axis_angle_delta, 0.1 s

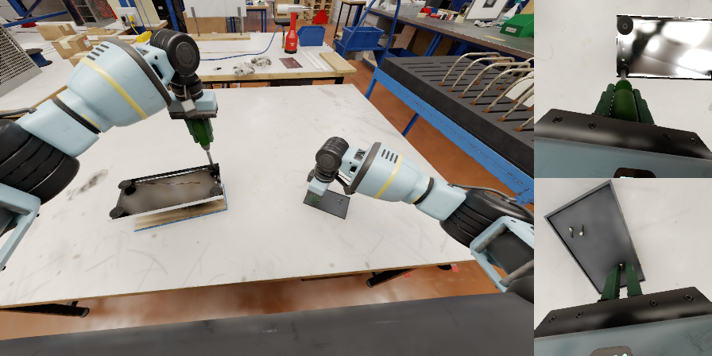R 537 -207 16, 0 0 -100, -77 64 0, 12. L 631 145 227, 0 0 -100, 0 100 0, 31. Base. Camera 193 -6 541, 65 -5 -76, -8 -100 0

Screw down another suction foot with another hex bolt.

right position: 0.1 0.0 -0.1; rotation: 0.28 -0.48 0.83 0.1
left position: 0.0 -0.1 -0.6; rotation: -0.84 0.53 -0.08 0.5; gripper: 0.1
base: 0.0 0.0 0.0
